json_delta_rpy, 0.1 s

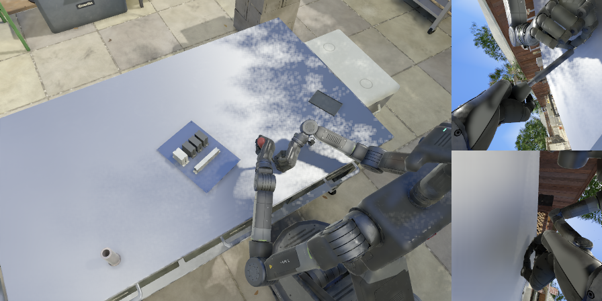R 449 97 4, 33 75 -57, -91 41 0, 0, tips 17 39 105, 20 50 107, 6 45 63, -10 43 56, -22 42 51. L 535 163 147, 95 6 -31, -14 97 -22, 0, tips 35 -63 103, 20 -36 69, 6 -35 69, -9 -31 65, -21 -30 62. Base. Camera 28 654 1244, 41 -28 -87, -50 -86 4

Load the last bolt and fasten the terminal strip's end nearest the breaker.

{"left": {"position": {"x": 0.3, "y": 0.5, "z": 0.3}}}
